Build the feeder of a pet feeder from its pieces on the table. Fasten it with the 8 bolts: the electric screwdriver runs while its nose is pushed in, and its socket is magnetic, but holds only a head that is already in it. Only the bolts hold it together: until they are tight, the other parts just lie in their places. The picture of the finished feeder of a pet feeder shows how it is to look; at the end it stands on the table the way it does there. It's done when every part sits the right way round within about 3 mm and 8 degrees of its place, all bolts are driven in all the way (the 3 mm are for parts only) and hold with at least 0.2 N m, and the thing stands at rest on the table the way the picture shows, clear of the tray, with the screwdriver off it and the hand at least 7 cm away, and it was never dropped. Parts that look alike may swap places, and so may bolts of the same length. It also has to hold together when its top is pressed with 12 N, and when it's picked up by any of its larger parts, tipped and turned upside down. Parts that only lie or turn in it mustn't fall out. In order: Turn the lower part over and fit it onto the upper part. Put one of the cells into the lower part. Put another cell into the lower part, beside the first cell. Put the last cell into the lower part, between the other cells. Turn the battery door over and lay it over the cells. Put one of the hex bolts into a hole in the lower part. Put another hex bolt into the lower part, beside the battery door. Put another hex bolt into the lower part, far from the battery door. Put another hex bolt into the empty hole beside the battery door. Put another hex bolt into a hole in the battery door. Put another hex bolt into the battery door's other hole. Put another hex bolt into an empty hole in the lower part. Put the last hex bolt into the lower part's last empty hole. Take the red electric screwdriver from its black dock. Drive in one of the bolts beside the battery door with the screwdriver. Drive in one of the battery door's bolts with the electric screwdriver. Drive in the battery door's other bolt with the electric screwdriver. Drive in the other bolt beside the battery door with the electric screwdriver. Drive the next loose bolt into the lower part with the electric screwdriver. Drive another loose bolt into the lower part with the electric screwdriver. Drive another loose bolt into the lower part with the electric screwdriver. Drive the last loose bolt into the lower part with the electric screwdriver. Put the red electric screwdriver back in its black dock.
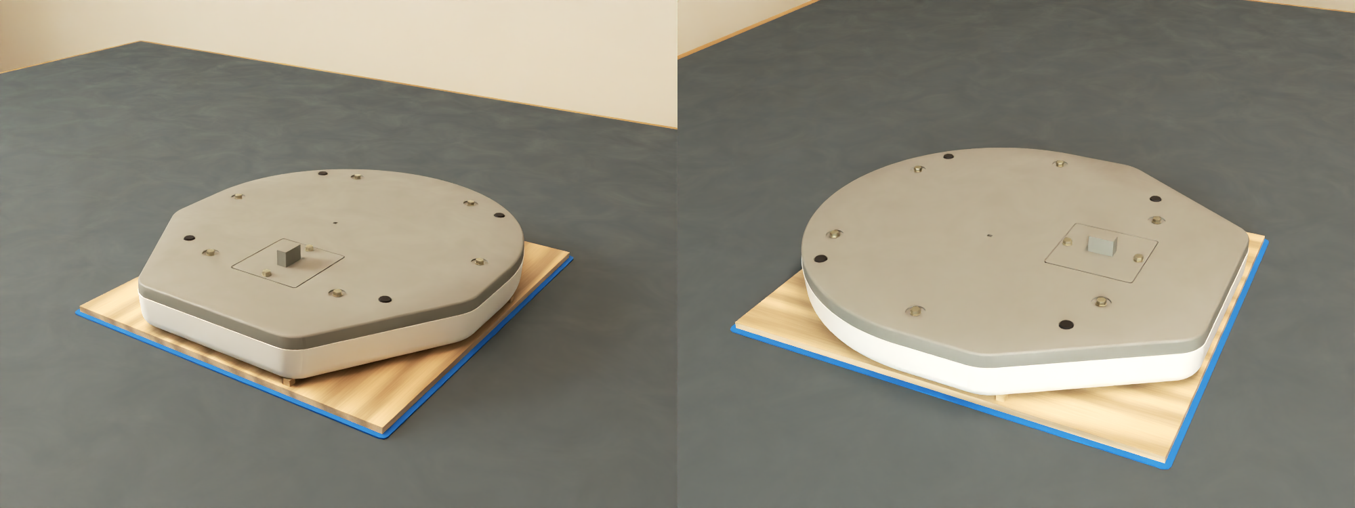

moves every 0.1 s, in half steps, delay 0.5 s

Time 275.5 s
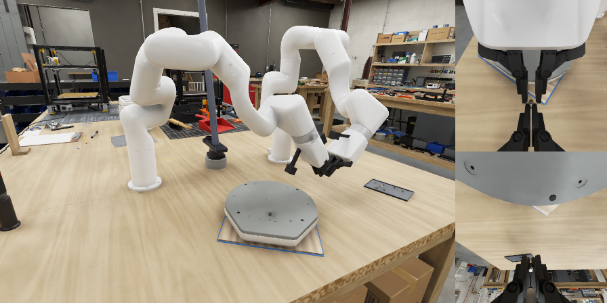C520 R581586435550583524458500591011e461490440 L589589438436570470458500591002e579476520

hold
hold
hold
hold
hold
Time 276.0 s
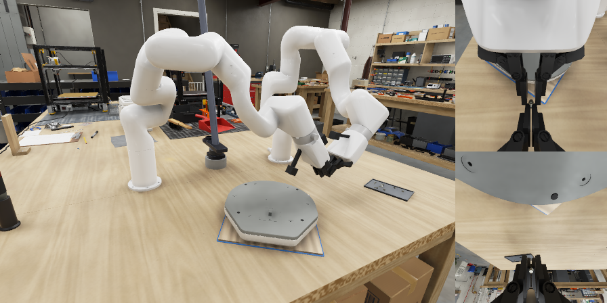C520 R582587435551583524458500591011e462491439 L590589438436570470458500591002e579476520

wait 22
R500500500500500500495
hold
hold
hold
hold
hold
R499500502500500500497
hold
hold
R500500500
hold
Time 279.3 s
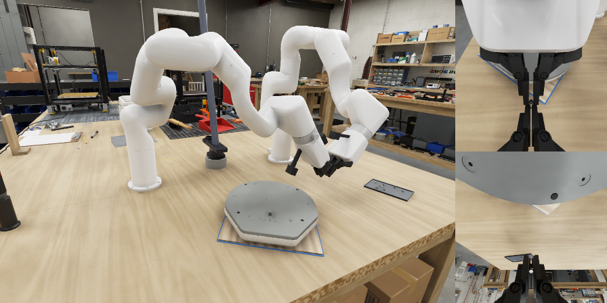C520 R582587435551583524458500591006e462491440 L590589438436570470458500591002e579476520

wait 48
L500500500500500500514
L500500500500500500503
hold
L502500501
R498498499 L504500502
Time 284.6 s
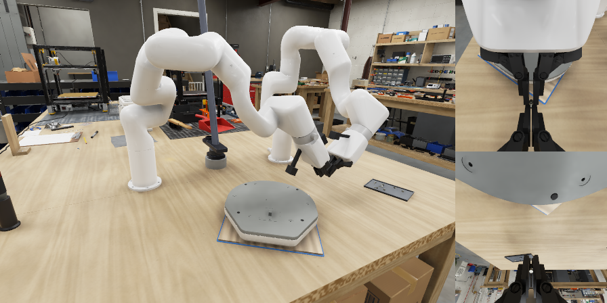C520 R582587435551583524458500591006e462491440 L590589438436570470458500591002e579476520

R490494497499500502500 L511502506503498499500
R480490494498500504500 L519502508504496500500
R460492490496500507500 L527504509508490497500
R437498487494500511500 L529504509514486496500
R419506482493500514500 L528506508520480497500
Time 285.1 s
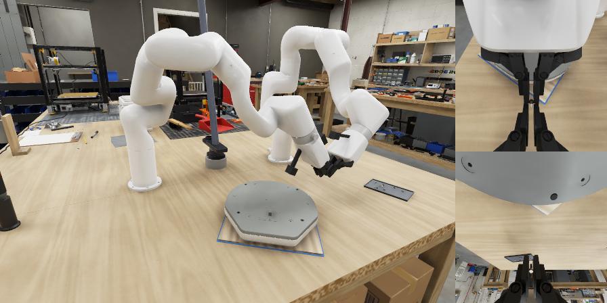C520 R581587435550583524458500591006e462491440 L590589438436570470458500591008e579476520

R406510480492500520500 L529504504522476496500
R403516483491500522500 L525504504525474495500
R403516487491500522500 L523504503526474493500
R400518488491500522500 L522504505526474493500
R398516487491500522500 L522504505523474494500
